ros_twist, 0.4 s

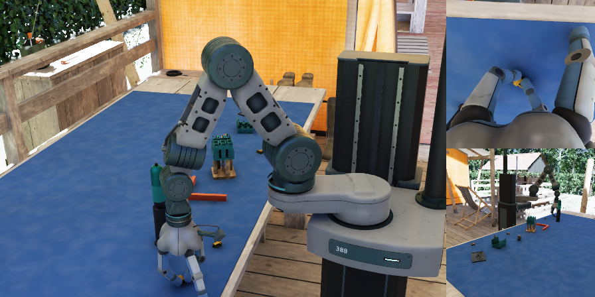R 276 -374 18, 0 0 -100, 79 -61 0, 4, tips 0 -11 157, 113 0 147, 0 13 157, -112 0 147. Base. Camera 1221 155 823, -84 -37 -40, -39 92 -3

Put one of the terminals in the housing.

twist: {linear: {x: -0.002, y: 0.001, z: 0.073}, angular: {x: 0.00, y: 0.00, z: 0.00}}
gripper: {position: 0.000}
thumb: {thumb_x: 0.000, thumb_y: -0.003, thumb_z: 0.003}
index: {index_x: -0.021, index_y: 0.000, index_z: 0.012}
middle: {middle_x: 0.000, middle_y: 0.000, middle_z: 0.000}
ring: {ring_x: 0.020, ring_y: 0.000, ring_z: 0.012}
cmd_vel: {linear: {x: 0.000, y: 0.000}, angular: {z: 0.000}}
